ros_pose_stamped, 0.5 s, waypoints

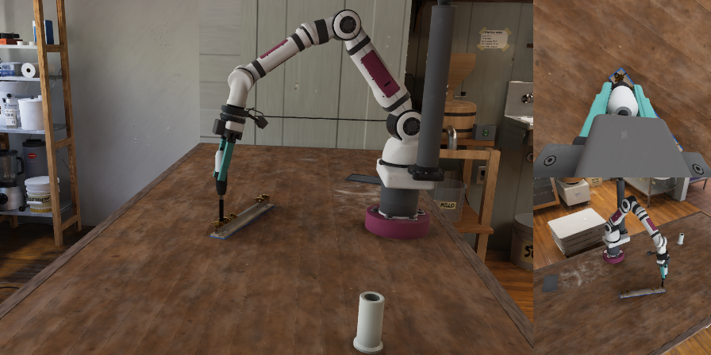R 471 119 161, 21 14 -97, 46 -89 -3, 30. Camera 251 1308 470, 8 -96 -25, -100 -9 2
pose: {position: {x: 0.4712, y: 0.1192, z: 0.1615}, orientation: {x: -0.964, y: -0.234, z: -0.117, w: 0.043}}
gripper: {position: 0.0296}

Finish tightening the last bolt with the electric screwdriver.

pose: {position: {x: 0.4752, y: 0.1355, z: 0.1703}, orientation: {x: -0.966, y: -0.224, z: -0.125, w: 0.026}}
gripper: {position: 0.0202}
